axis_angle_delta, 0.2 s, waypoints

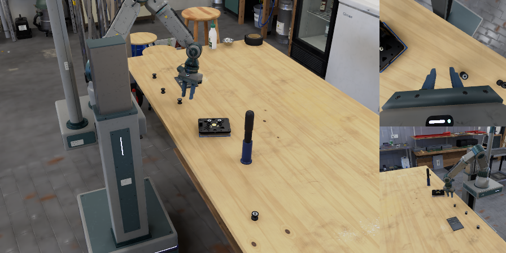R 56 -388 84, -9 20 -97, 82 57 4, 34. Base. Camera -1564 210 1006, 79 -30 -54, -36 -93 -1

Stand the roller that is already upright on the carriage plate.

position: 4.7 0.8 -1.4; rotation: -0.75 -0.42 0.51 8.7
base: 0.0 0.0 0.0
